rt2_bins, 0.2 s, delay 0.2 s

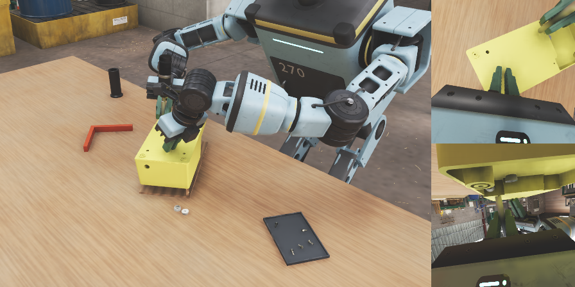R 548 -152 153, 70 63 -35, -69 72 -10, 11. L 612 -46 126, 0 -51 -86, -100 0 0, 8. Base. Camera 1160 668 656, -61 -61 -51, -71 70 0

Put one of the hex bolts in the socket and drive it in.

0 128 128 128 128 128 128 255 128 128 128 128 128 128 234 128 128 128
